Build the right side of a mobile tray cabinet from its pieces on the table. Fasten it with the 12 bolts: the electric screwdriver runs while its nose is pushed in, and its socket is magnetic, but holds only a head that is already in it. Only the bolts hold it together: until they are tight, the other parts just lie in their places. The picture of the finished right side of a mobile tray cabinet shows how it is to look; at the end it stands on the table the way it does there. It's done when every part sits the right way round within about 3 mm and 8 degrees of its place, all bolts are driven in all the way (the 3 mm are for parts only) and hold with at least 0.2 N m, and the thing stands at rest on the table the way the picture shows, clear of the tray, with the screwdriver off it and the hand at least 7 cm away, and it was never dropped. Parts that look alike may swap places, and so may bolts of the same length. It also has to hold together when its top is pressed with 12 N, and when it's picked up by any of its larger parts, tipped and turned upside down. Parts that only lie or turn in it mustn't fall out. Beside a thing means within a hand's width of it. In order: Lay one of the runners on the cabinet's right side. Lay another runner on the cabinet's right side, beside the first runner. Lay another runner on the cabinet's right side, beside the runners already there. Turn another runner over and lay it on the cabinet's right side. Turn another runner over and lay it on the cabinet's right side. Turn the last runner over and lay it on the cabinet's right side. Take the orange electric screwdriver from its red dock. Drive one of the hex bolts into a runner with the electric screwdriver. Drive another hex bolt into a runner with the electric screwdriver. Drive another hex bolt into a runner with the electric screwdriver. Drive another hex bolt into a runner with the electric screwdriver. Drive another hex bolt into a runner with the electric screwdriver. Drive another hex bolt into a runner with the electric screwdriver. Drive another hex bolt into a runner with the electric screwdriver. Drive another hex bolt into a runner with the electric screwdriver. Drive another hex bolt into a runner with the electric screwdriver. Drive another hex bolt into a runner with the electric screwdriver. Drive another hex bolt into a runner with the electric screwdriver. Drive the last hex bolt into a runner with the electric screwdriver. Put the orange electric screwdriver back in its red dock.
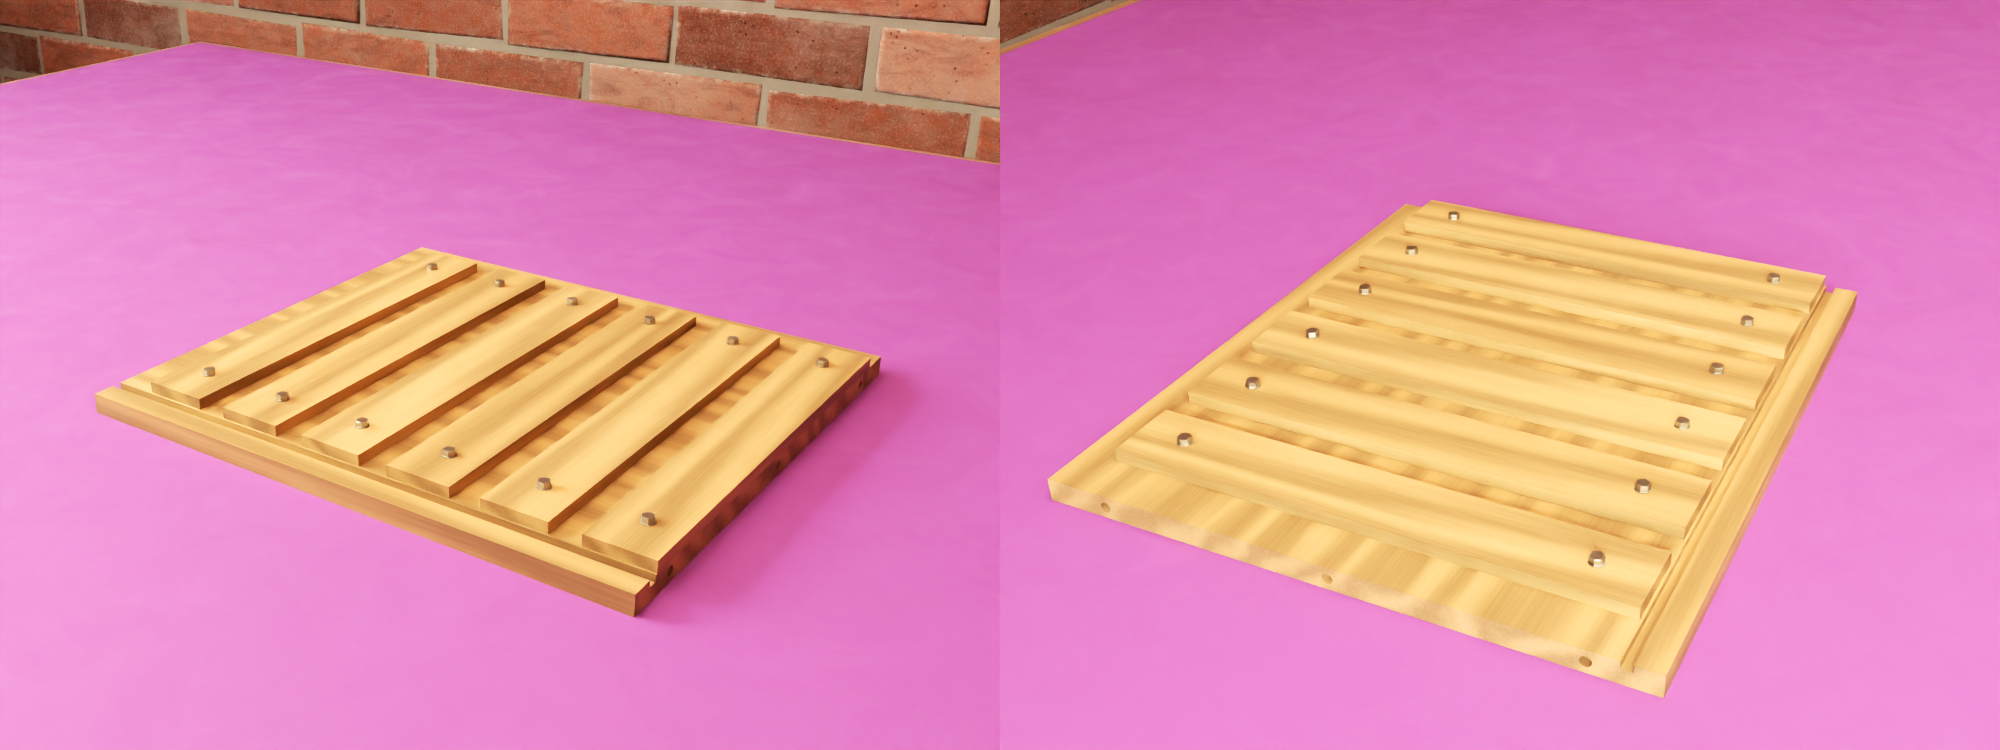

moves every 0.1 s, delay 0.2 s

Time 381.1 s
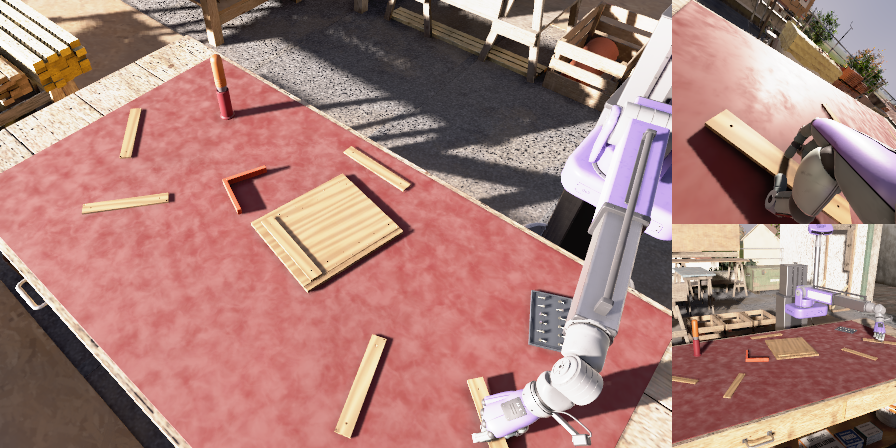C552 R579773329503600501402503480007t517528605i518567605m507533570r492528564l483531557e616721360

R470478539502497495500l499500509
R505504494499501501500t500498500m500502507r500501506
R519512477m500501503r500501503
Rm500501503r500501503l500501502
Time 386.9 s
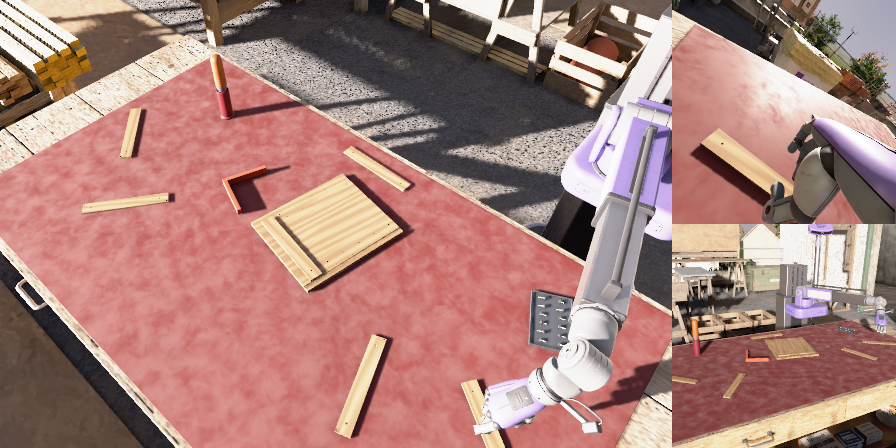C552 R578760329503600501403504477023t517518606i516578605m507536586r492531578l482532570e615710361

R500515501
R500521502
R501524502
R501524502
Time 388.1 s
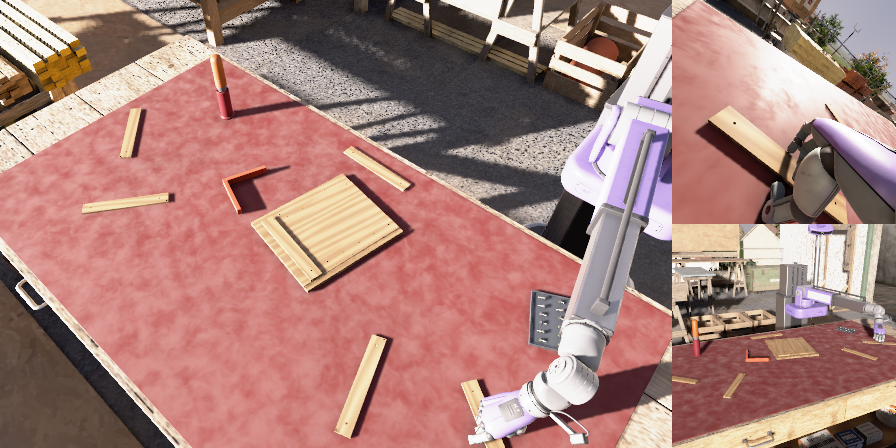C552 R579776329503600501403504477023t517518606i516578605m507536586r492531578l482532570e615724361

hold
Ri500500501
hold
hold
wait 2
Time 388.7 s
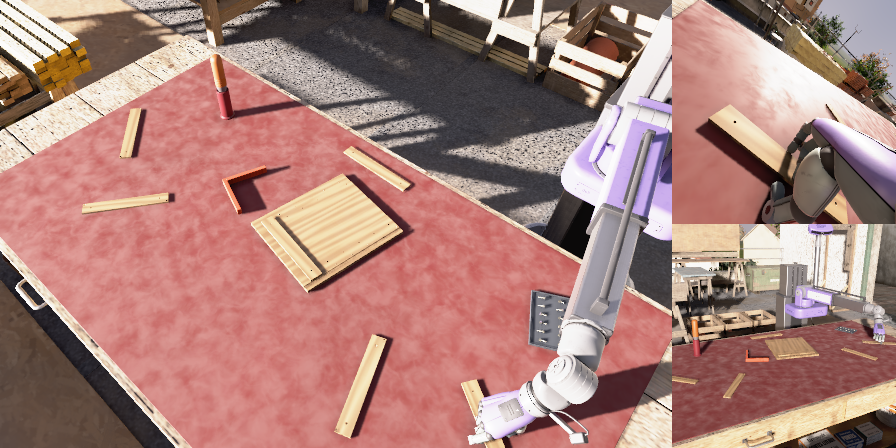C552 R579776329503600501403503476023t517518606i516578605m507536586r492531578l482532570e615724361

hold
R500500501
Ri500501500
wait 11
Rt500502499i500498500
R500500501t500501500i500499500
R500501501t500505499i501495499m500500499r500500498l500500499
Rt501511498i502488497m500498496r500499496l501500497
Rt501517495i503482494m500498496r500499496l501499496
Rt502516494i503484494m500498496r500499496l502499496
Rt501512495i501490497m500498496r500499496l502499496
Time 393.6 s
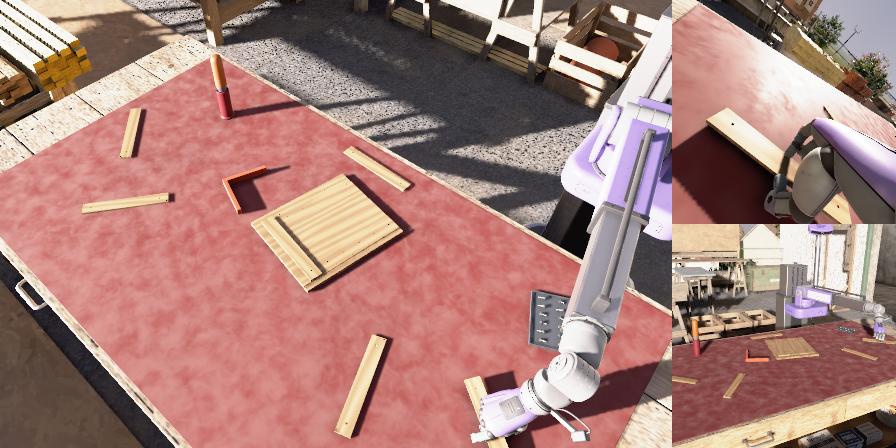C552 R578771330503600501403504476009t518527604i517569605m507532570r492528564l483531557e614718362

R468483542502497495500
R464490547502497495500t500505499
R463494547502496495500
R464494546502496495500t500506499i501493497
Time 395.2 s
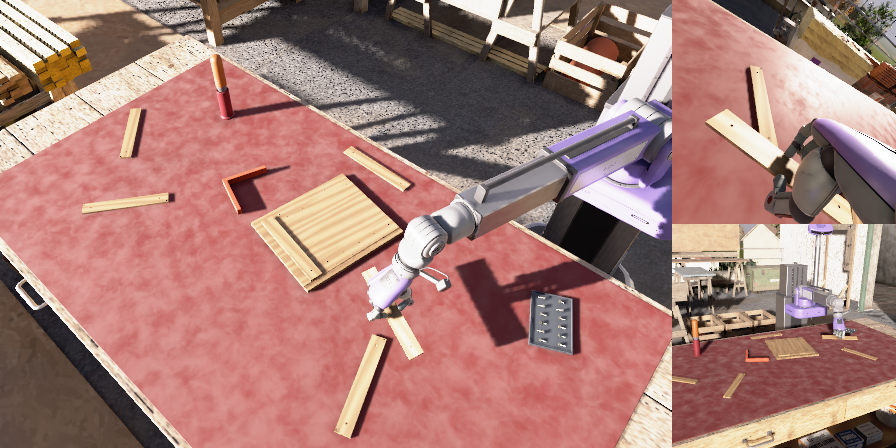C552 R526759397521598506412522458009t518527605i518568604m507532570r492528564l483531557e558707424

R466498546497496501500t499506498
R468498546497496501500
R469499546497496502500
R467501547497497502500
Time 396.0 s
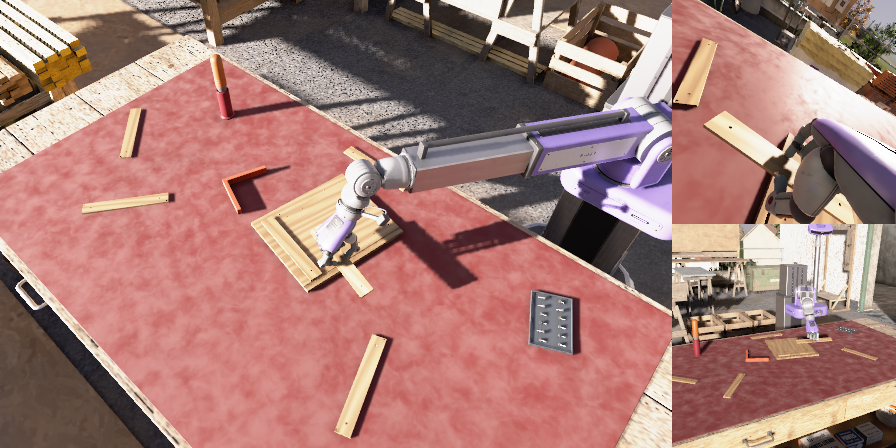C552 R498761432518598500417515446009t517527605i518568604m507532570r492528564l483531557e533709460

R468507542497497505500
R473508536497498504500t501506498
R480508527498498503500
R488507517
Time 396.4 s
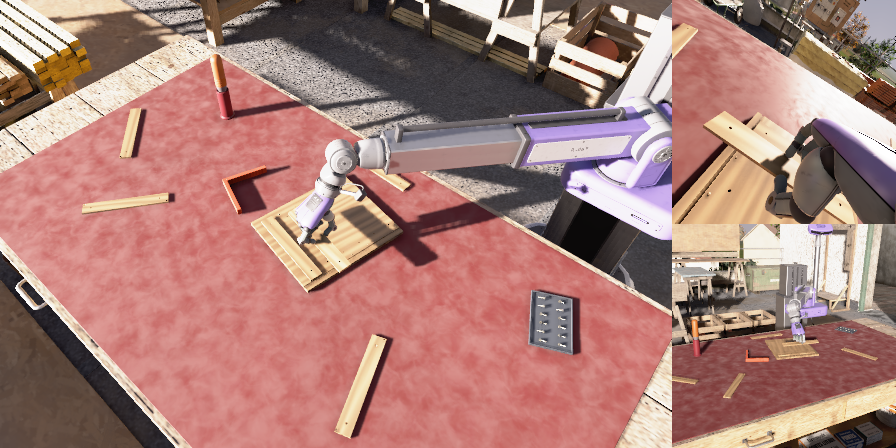C552 R487763448514599497419509442009t517527605i518568604m507532570r492528564l483531557e525712473

R495505509500500502500
hold
hold
R500498500500500500500
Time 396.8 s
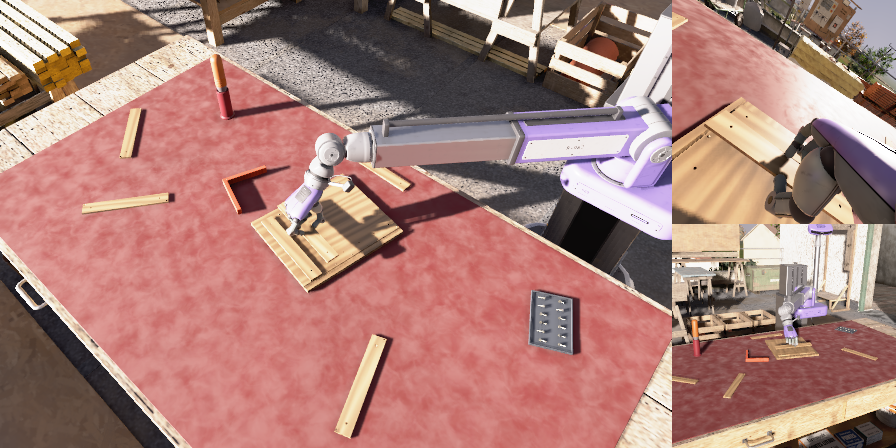C552 R480766456510599495420505441009t517527605i518568604m507532570r492528564l483531557e520716481

hold
hold
R501499500
hold
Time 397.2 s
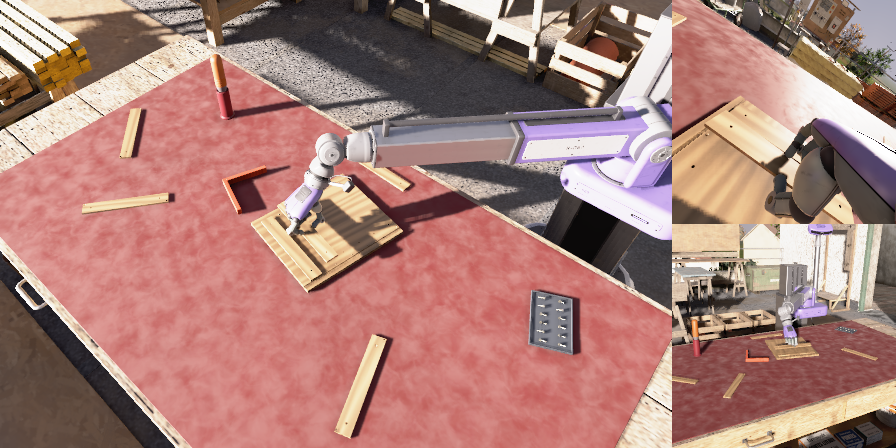C552 R480766456510599495420505441009t517527605i518568604m507532570r492528564l483531557e520716481

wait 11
R501499500
R501501499500499500500
R501504498499498501500
R501507498499498502500
R500508498498497502500
R500508498499497502500
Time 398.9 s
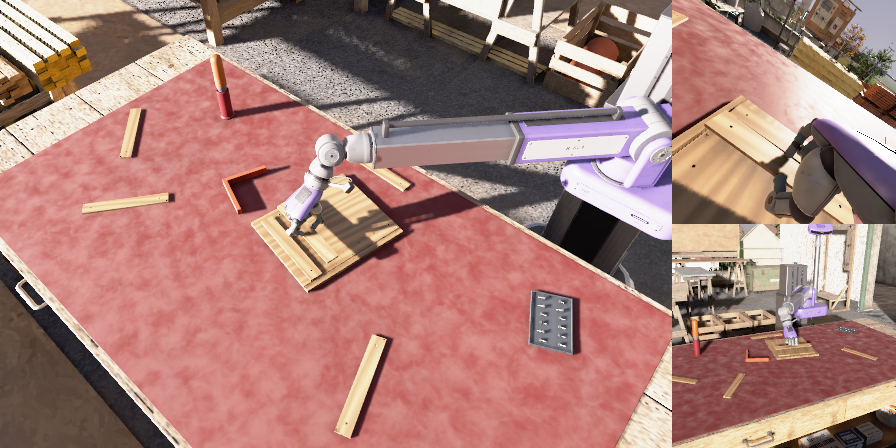C552 R480767455510599495420505440009t517527605i518568604m507532570r492528564l483531557e520717481

R500507499
R501505499499499501500
R501503500
R501502501
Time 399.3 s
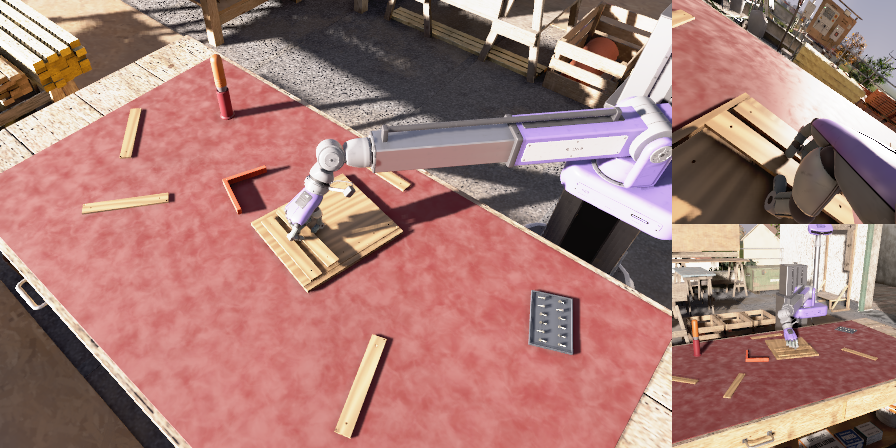C552 R480771455508599494422502437009t517527605i518568604m507532570r492528564l483531557e520720481

R501501501
hold
R501499500
hold
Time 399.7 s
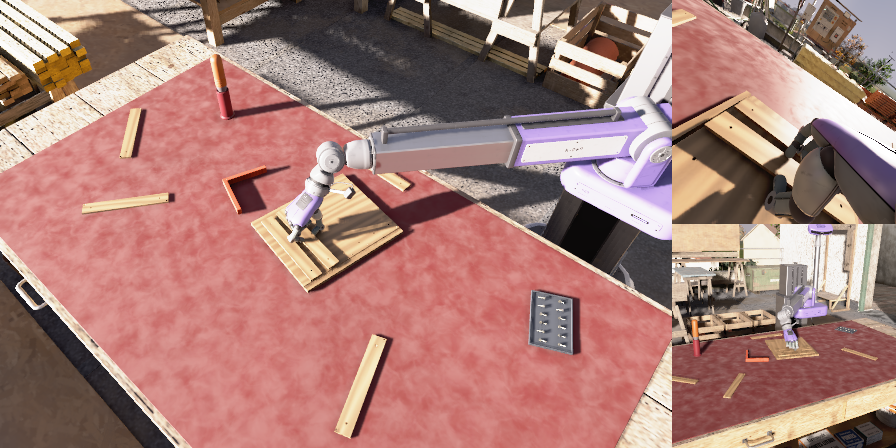C552 R480773455508599493423501437009t517527605i518568604m507532570r492528564l483531557e520722482

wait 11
Rt500505498
hold
hold
Ri501494498
hold
Ri501495498
hold
hold
hold
Rr500501499
R501500500
hold
R502500501
hold
R502500501
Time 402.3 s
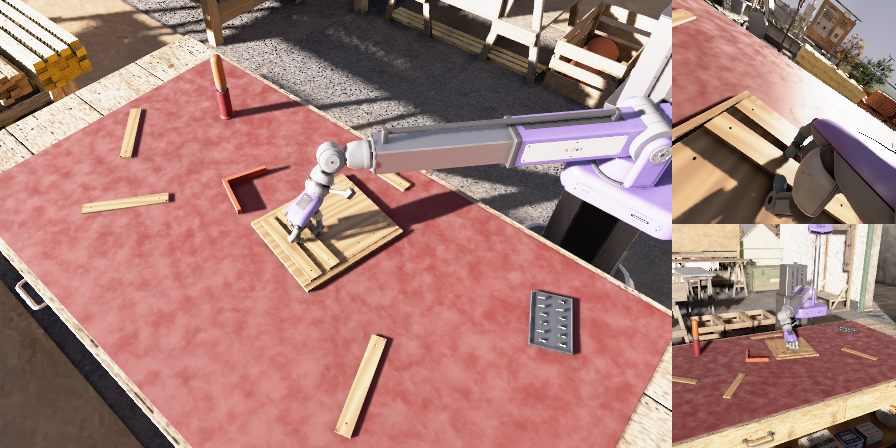C552 R480773455508599493423501437009t517526605i518568605m507532570r492529564l483531557e520722482

R502500501i501494497
hold
R502500501t500506498
R502500501i501493497
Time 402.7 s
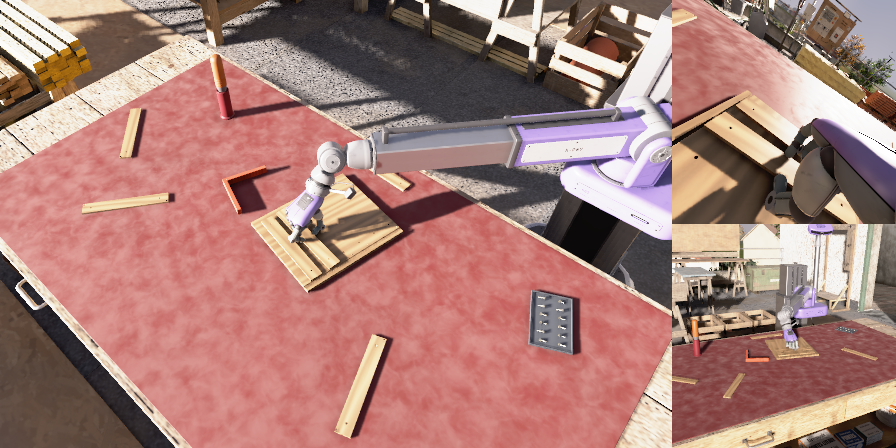C552 R480773455508599493423501437009t517527605i518569604m507532570r492529564l483531557e521722482

R503500502
hold
hold
R500499500
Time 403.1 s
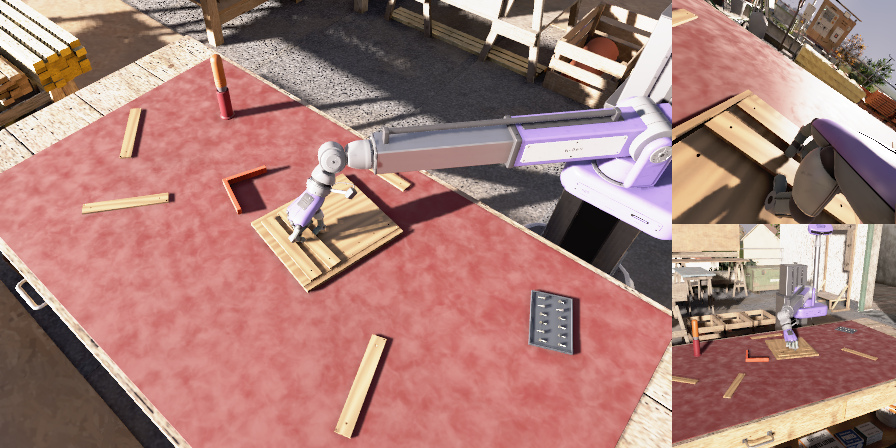C552 R481773455508599493423501437009t517527605i518569604m507532570r492529564l483531557e521722482

R500499499
R499500499
R499500499
R499499499
R499500499
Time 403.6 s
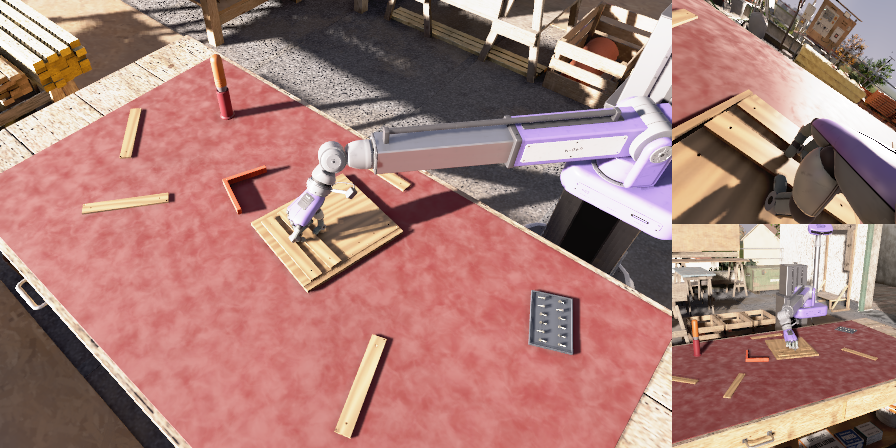C552 R481773455508599493423501437009t517526605i518568604m507532570r492529564l483531557e521722482

R499500499t500507498
R499499499
R499500499
hold
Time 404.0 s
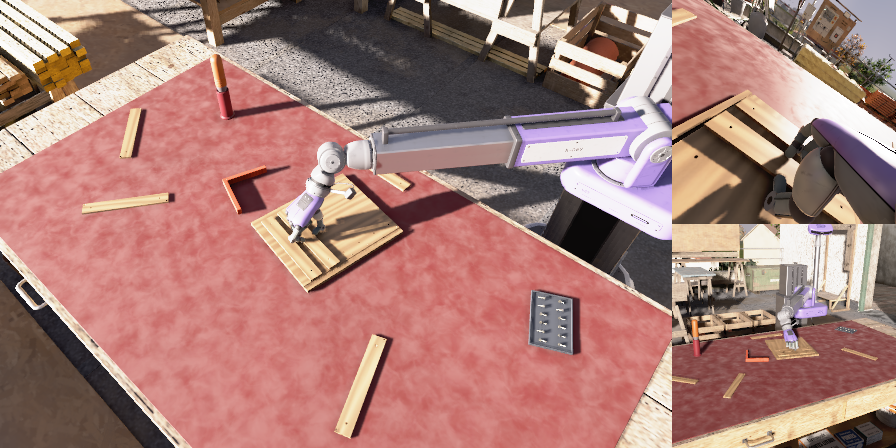C552 R480773455508599493423501437009t517526605i518568604m507532570r492529564l483531557e520722482

Rt499507498
hold
R501499500
hold
R501500500
hold
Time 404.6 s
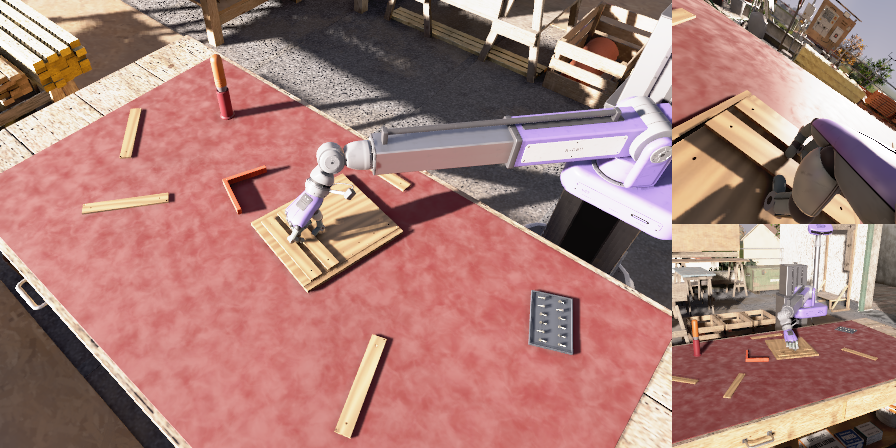C552 R480773455508599493423501437009t518526605i518568604m507532570r492529564l483531557e520722482

Rt499506498
hold
Ri501495498
hold
hold
Rt499507497
hold
hold
Ri501494498
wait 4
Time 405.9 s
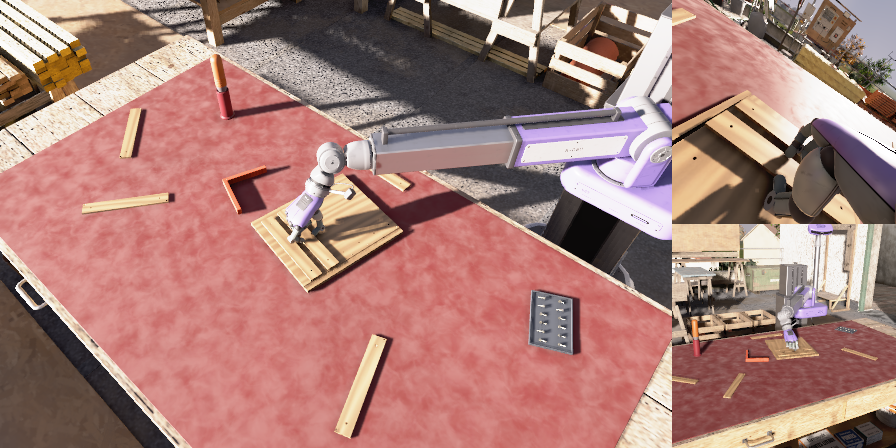C552 R480773455508599493423501437009t518526605i518568604m507532570r492529564l483531557e520722482

hold
hold
hold
Rt499507498
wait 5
Rt499506498
Rt499503499i500497499
Rt500499500i500501500r500500501
Rr500500499
Rt500499500r500500499
Rt500498500i500502500r500500499
Rt500498500i500503500
hold
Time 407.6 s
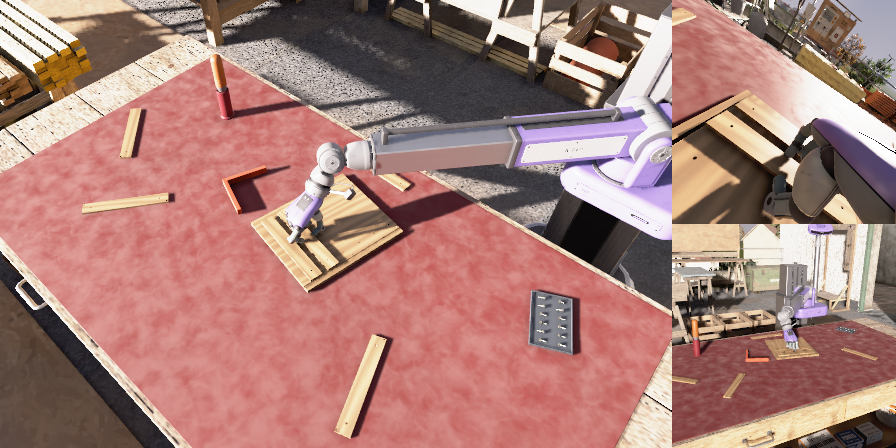C552 R480773455508599493423501437010t518525605i518569604m507532570r492529565l483531557e520723482

hold
hold
hold
hold
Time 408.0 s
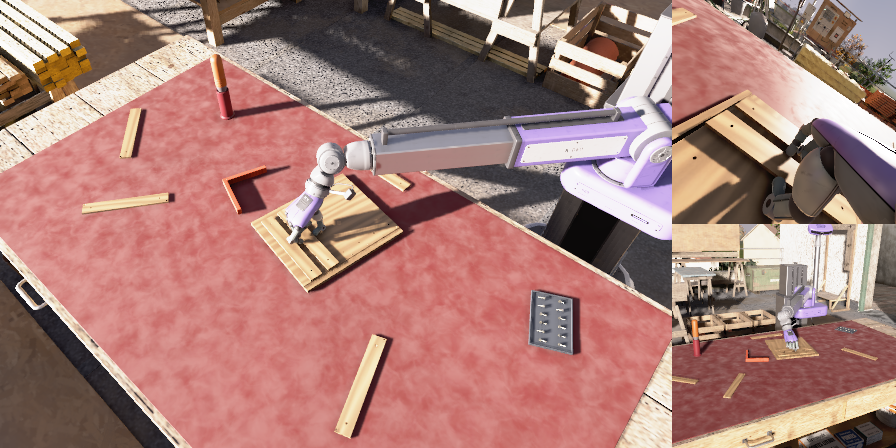C552 R480773455508599493423501437013t518523605i518571604m507532570r492529565l483531557e520723482

hold
hold
hold
hold
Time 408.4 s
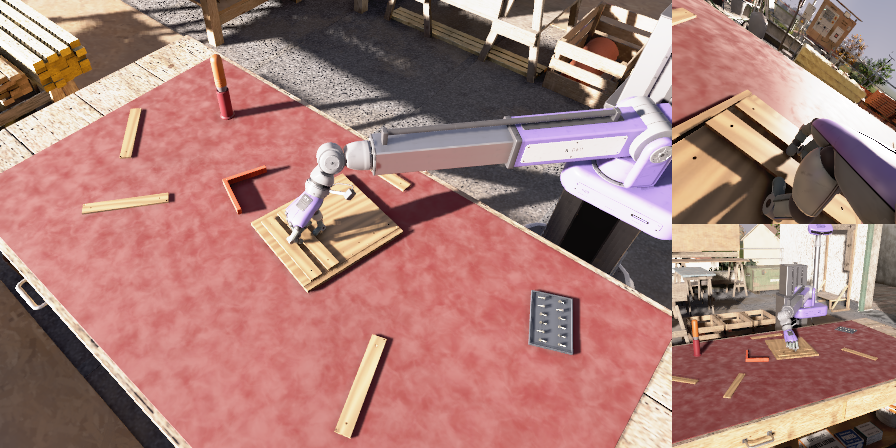C552 R480773455508599493423501437013t518523605i518571604m507532570r492529565l483531557e520723482

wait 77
R501498501
R501497501
R501494501
R502491502t499497500i499502500m500500503r500500502l500500502
R508486510501500500500t499495501i499506501m500502509r500499505
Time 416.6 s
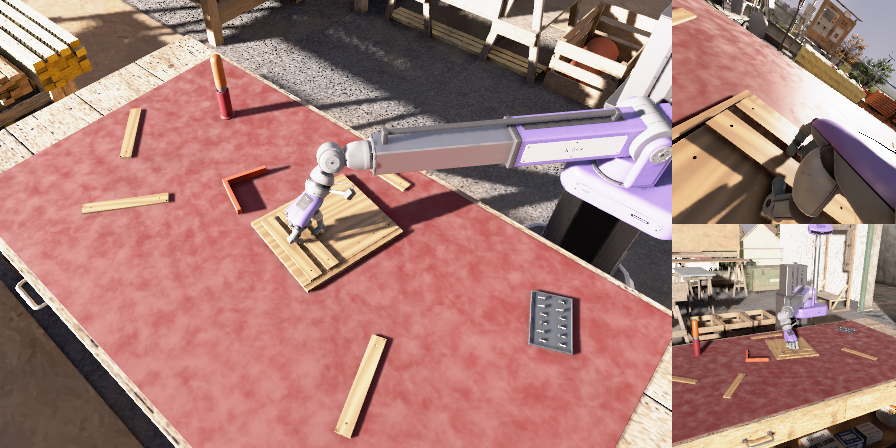C552 R480773455508599493423501437013t518523605i518572604m507532570r492529565l483531557e520722482

R515484520t499495501m500502511r499501509l499500508
R525487532502499501500m500503510r499502509l499501507
R532491540502498501500m500502507r499502507l499501507
R536494544502497501500m499502505l500501506
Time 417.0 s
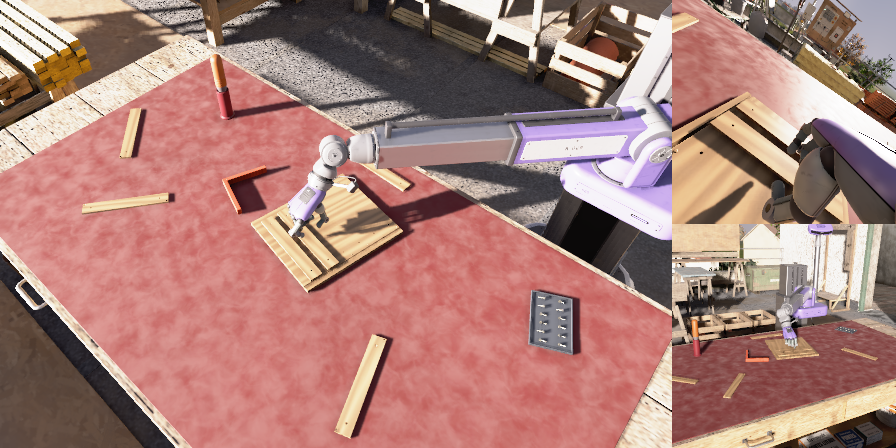C552 R483769458508600494423502437021t517519606i517576604m507533578r492529570l483531560e523718485

R536495546502497500500r500501502l500501505
R536494548502498500500i500501501
R536491549503498500500
R536491548503498500500l500500501
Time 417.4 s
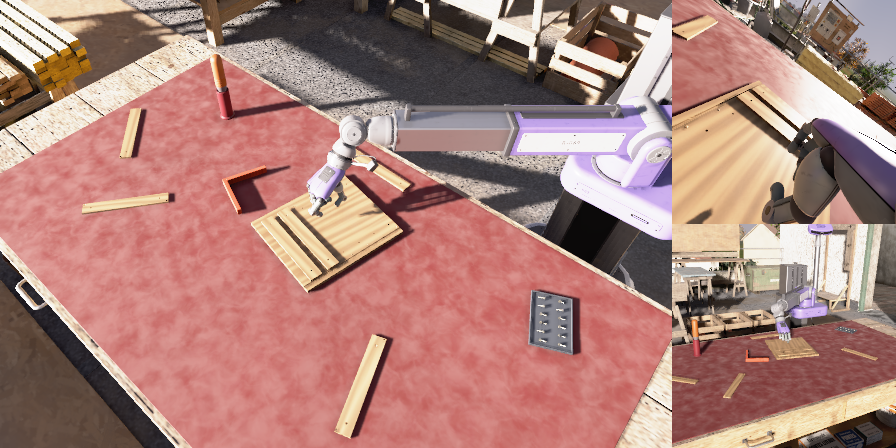C552 R497766478506600497425502434024t517518606i517578605m506536586r491531578l482532569e539715503

R536491547502497501500
R537492545502497501500
R538493545502497500500
R538494545502498500500
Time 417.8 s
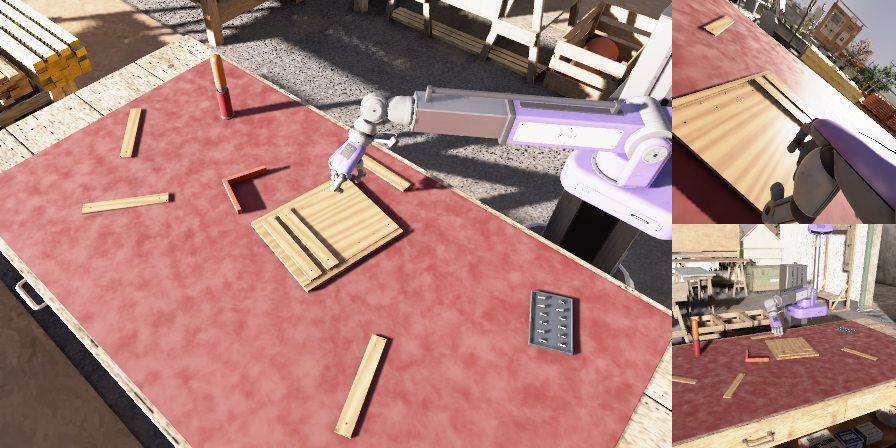C552 R509763494505600500426503432024t517518606i517578606m506536586r492531578l482532570e549713514

R536496546502498500500
R531497542502498501500
R524497534502498500500
R515497523501498500500
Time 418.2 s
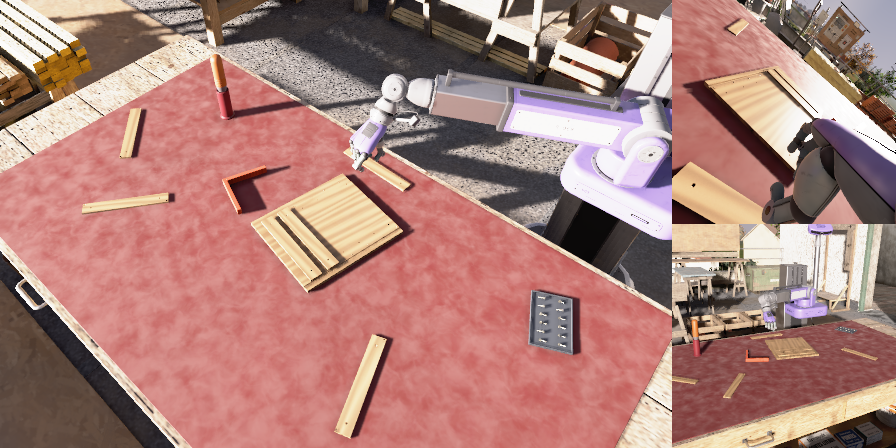C552 R525761515503600502429504430024t517518606i517578606m506536586r492531578l482532570e566711532

R509498514
R504499506
hold
hold
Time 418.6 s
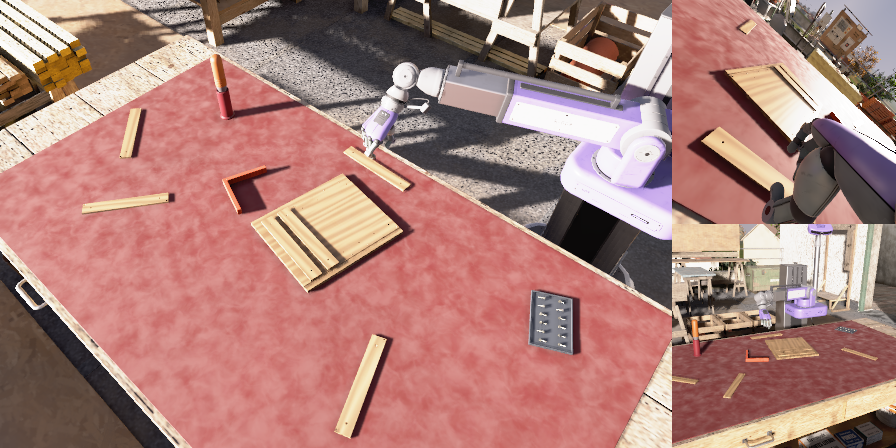C552 R530760523502600503430504428024t517518606i517578606m506536586r492531578l482532570e570711537

hold
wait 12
R500502499
R500506499
R500513498
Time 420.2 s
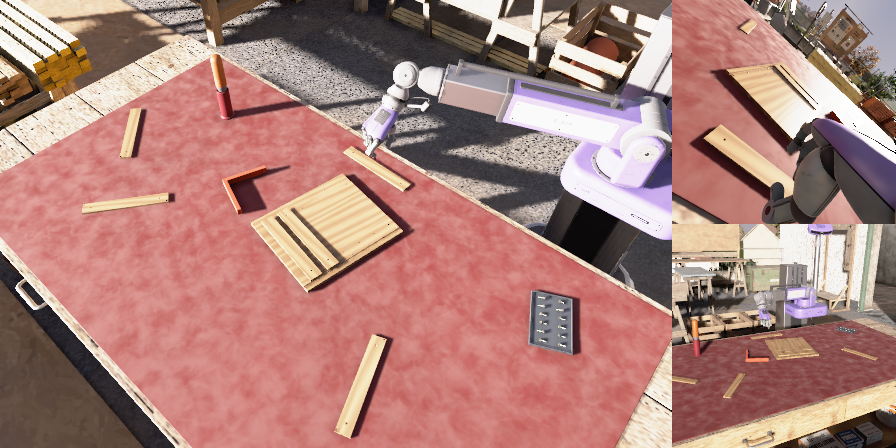C552 R531760523503600503430504428024t517518606i517578606m506536586r492531578l482532570e570710537

R500519497
R500524497
R499525497
R499522498
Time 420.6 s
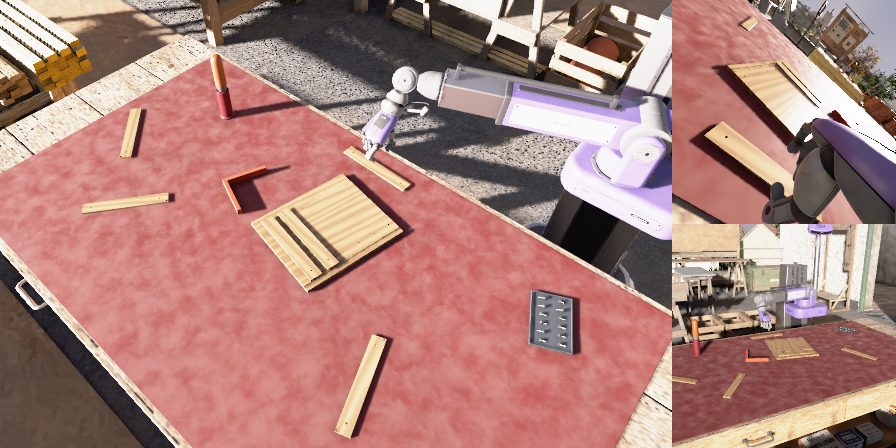C552 R530765523503600503430504428024t517518606i517578606m506536586r492531578l482532570e570714537

R499516500
R499511501
R499507500
R500504499
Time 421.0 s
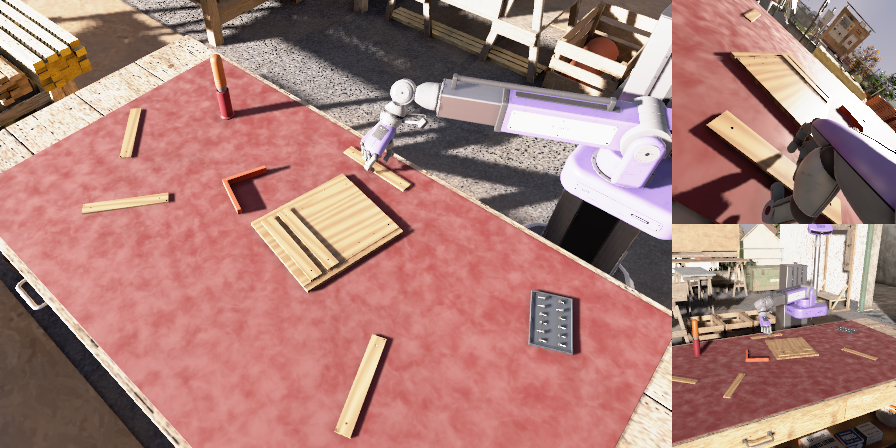C552 R530774522503600503430504428024t517518606i517578606m506536586r492531578l482532570e569723536

R501502499500499500500
hold
hold
hold
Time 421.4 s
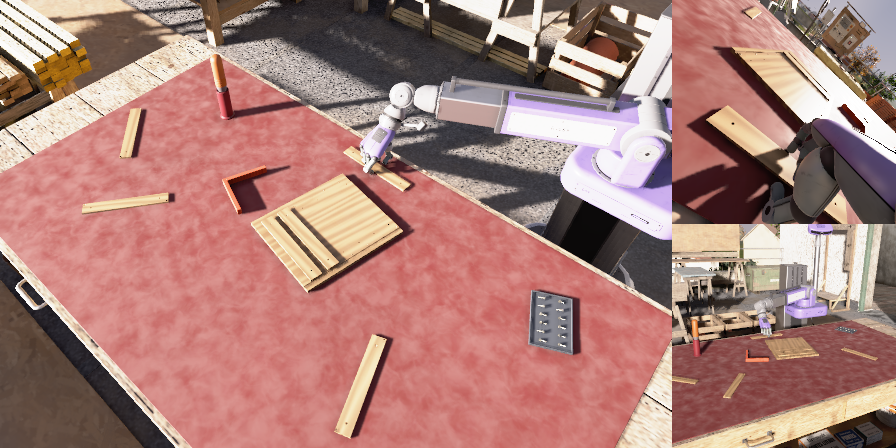C552 R529776522502600503431504428024t517518606i516578605m506536586r492531578l482532570e569724536

hold
hold
hold
Ri499500500
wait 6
R501500500
hold
hold
hold
Ri500499501
hold
hold
hold
Ri500499500
Rt500501500
Rt500504499i500497500
R501502499t500502500i500498500
Rt500506499i501492498m501499498r500499498l501500499
Rt501512497i503485495m501498496r500499496l501499496
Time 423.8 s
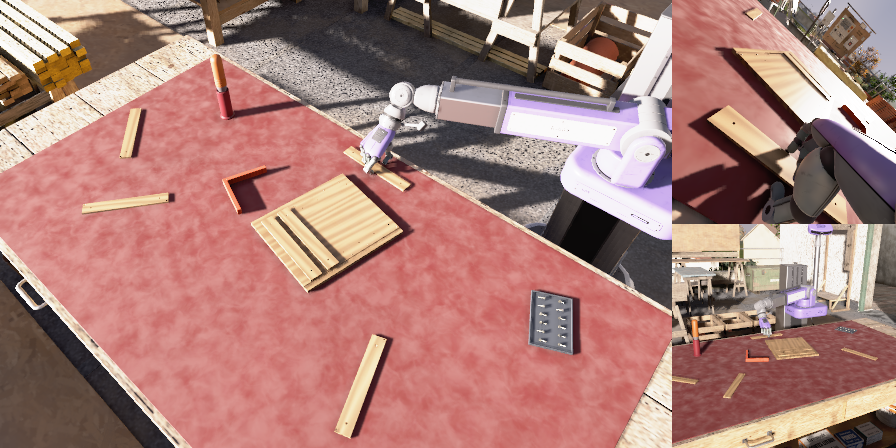C552 R530776522503600503431504428023t517519606i516578605m506536586r492531578l482532570e569724537

Rt501518494i503481492m500498496r500499496l502499496
Ri502487495m500498496r500499496l502499496
Rt501510495i501493499m500498496r500499496l502500496
Rt501509495m500499496r500499496l501499496
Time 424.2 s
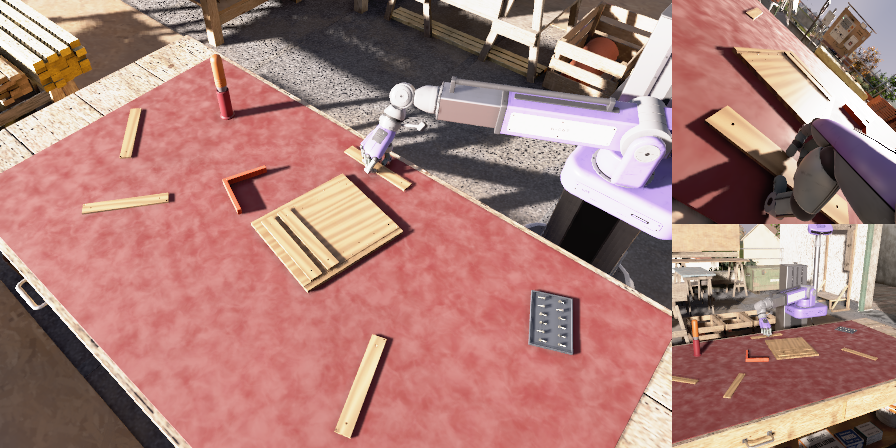C552 R530776522503600503431504428010t517526605i518568602m507534583r492530575l483531567e569724536

R500501500t501513494i501490497m500499496r500499496l501499496
Rt501512495m500499496r500499496l500500497
R500501500t502513495i502489497m500499496r500499496l500500498
R501500500t501512495i501490498m500499496r500499496l500500498
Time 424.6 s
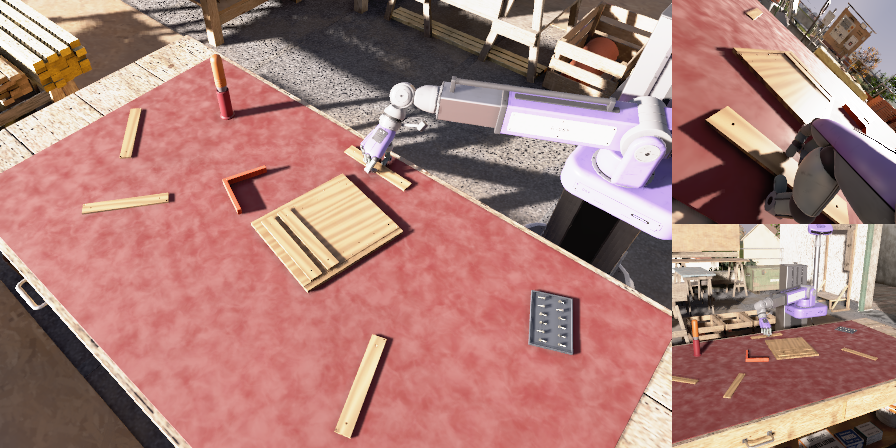C552 R530776522503600503431504428009t517526604i518568603m507532577r492529570l484530561e569724536

R501499500m500500497r500500496
R500499500t501511495i501491497m500500497l500501498
R500499500t501509496i501492497m500501498r500500497
R500499500t501508497m500501498r500500497
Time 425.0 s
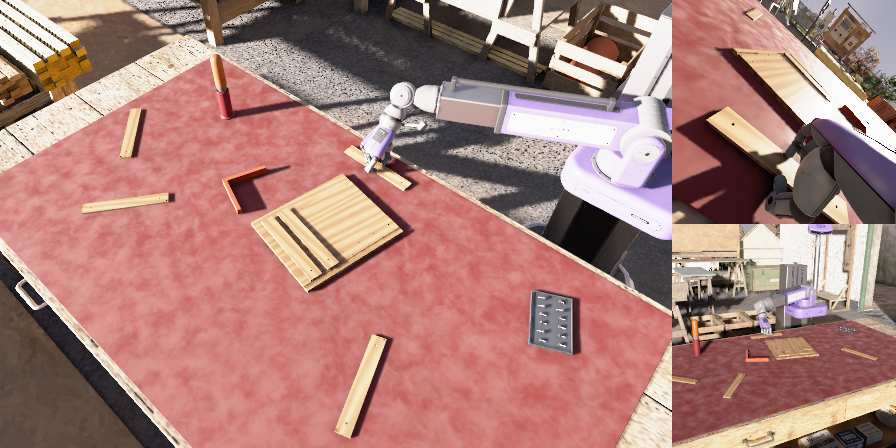C552 R530776522503600503431504428008t517527604i518569604m507531573r492528566l483530558e569723536

R500498500i501493498
Rt501507497
R501498500i501494498
R501498500t501506498
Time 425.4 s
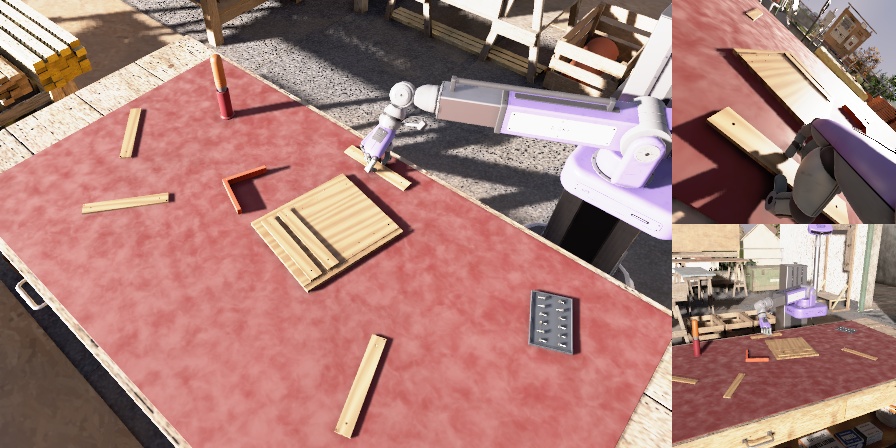C552 R530775522503600503431504428009t517527604i517569605m507532570r492528564l483531556e569723536

Rt500505498
R500499500
Rt500504499i501495498
hold
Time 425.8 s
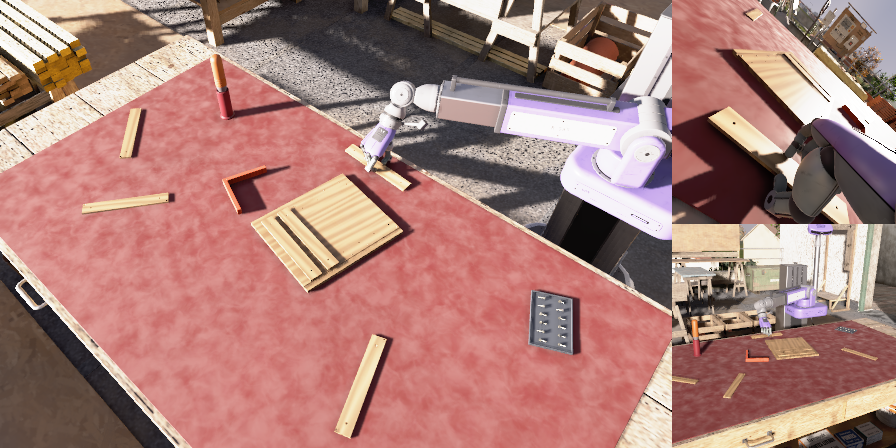C552 R530775522503600503431504428009t517527604i517569605m507532570r492528564l483531556e569723537

hold
Rt500505499i501494498
hold
R500498500
R500497500
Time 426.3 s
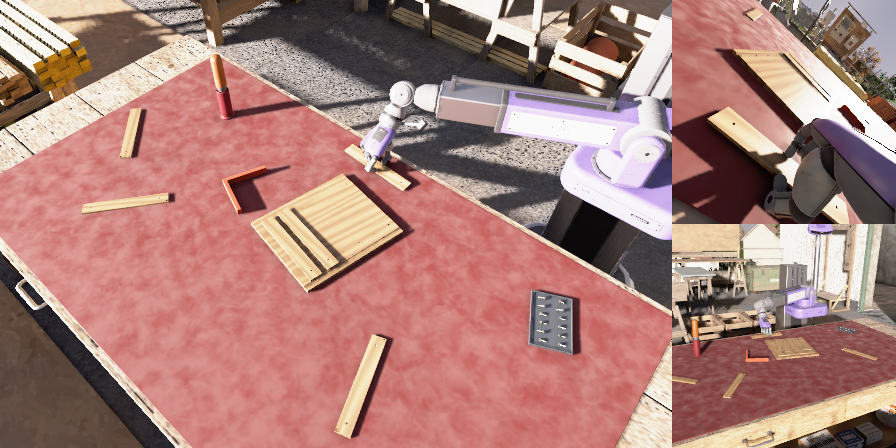C552 R530775522503600503431504428009t518527605i518568605m507532570r492528564l483531556e569723537

R500495500r500501499l501500502
R500492500t500504499i501495498m500500501
R499483499m500500502
R496474495r499501500l500500502
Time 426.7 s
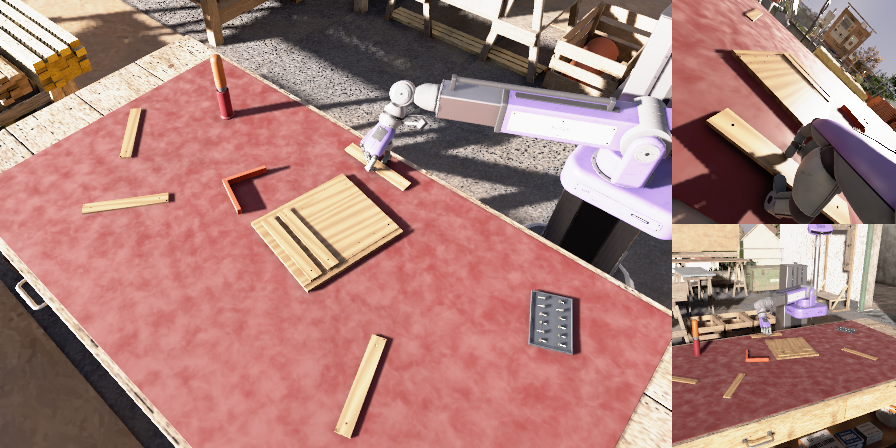C552 R530774522503600503431504428009t517527605i518568605m507532570r492528564l483531556e569722537

R488471483500502499500i500496498m500500502l500500503
R480473470500503498500m500500502r499500500
R474481459499503498500l501500503
R471487455499503498500m500501502r500500501
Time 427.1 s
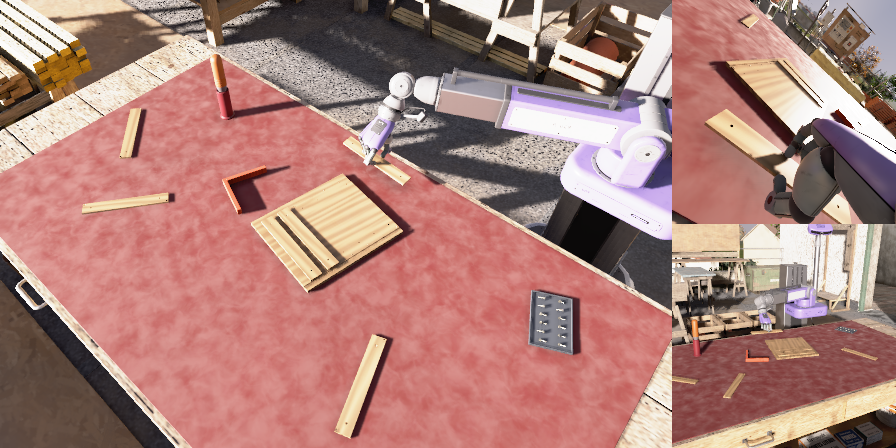C552 R528766520503600503430505429009t517526605i518568605m507532572r492529566l483531558e567715534

R471492454498504499500
R471494455498504499500r500500499
R471496454498504499500
R470497453498504499500
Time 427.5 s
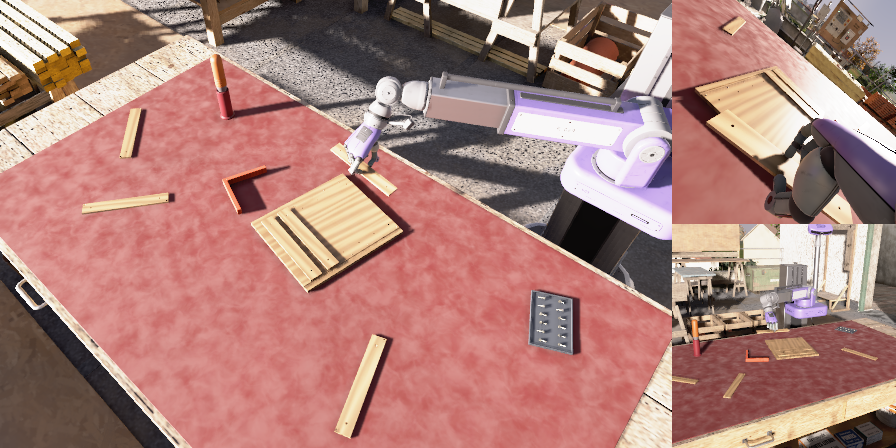C552 R516760501507600502427506432009t517526605i517568605m507533575r492529568l483531560e553709517

R470499453498504499500
R470501453498503499500
R470504454498503499500
R471507456498503499500
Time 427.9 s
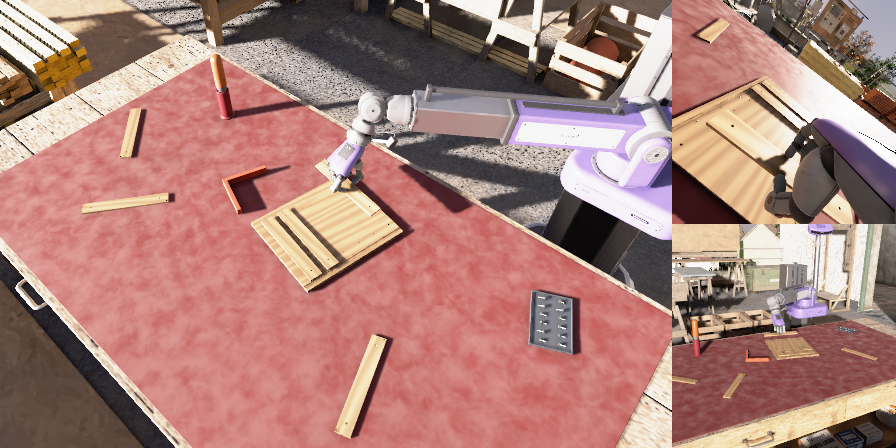C552 R505759485509600500424507436009t517526605i517568605m507533575r492529568l483531560e544709505

R476511464498503500500
R482513472498503500500
R489512482
R494509490
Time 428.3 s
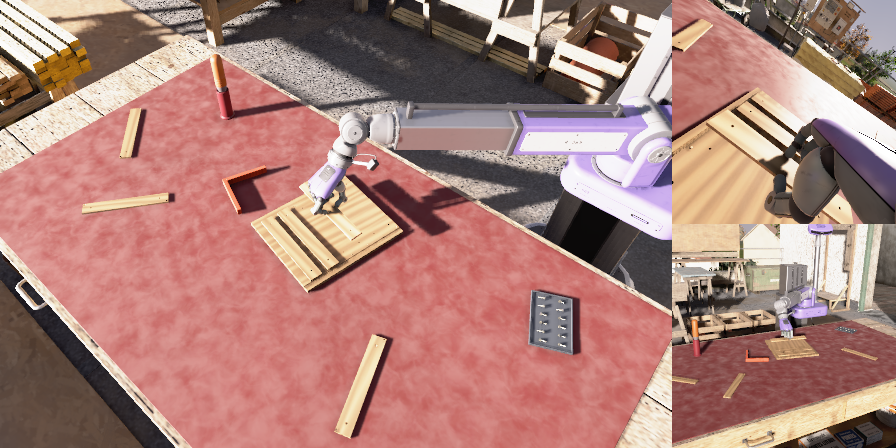C552 R493763466511599497421507439009t517527605i517568605m507533575r492529568l483531560e532713489

R498505496
hold
hold
R501499501
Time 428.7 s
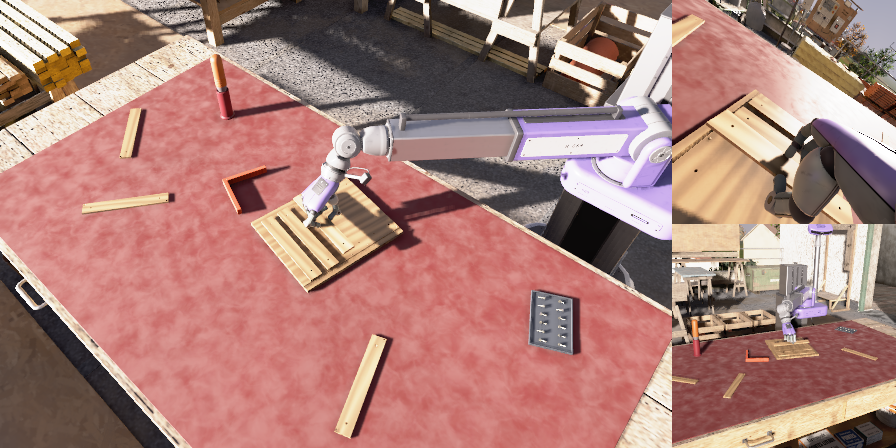C552 R491766462511599496420506440009t517526605i517568605m507533575r492529568l483531560e530715486

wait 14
R501500500
R500502500500499501500
R500505500500498502500
R500508500499498503500
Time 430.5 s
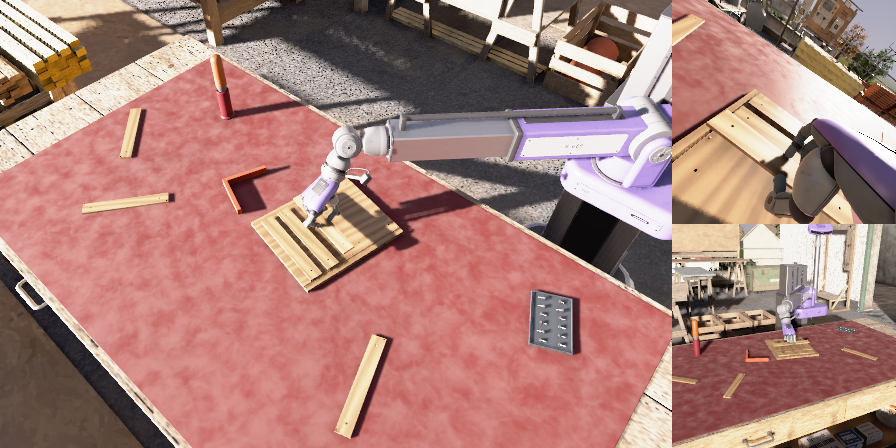C552 R491766462511599496420506440009t517526605i517568605m507533575r492529568l483531560e530716486

R501509500499498504500
R501509501499498503500
R502507500500498502500
R501505500
